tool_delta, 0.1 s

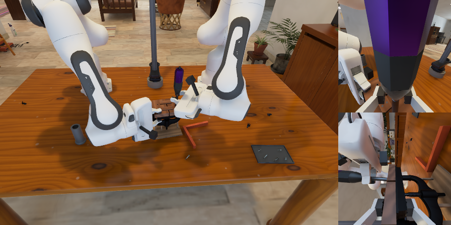R -38 537 641, 88 0 47, 0 100 0, 34. L 34 466 684, -90 7 44, 44 -8 90, 30. Camera 669, 1 63 78, 100 -1 0

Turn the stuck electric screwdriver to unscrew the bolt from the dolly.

R500499500500500500466 L500499501473499502500
